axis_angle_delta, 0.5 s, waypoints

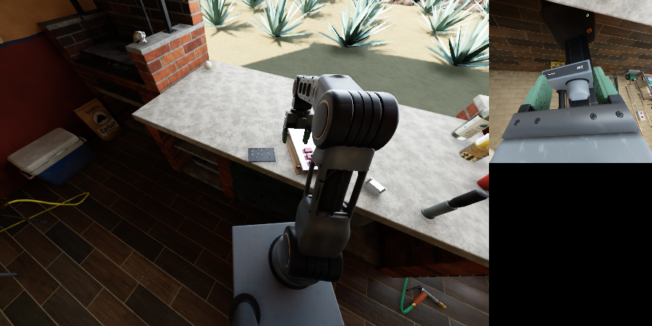R 451 -68 250, -42 7 -90, -15 -99 0, 70. Base. Head -4 54. Camera 13 161 716, 59 -4 -81, -7 -100 0

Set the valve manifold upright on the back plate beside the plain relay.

position: 0.1 1.0 0.0; rotation: 0.00 0.02 1.00 1.5
base: 0.0 0.0 -15.9
head: -0.1 0.0
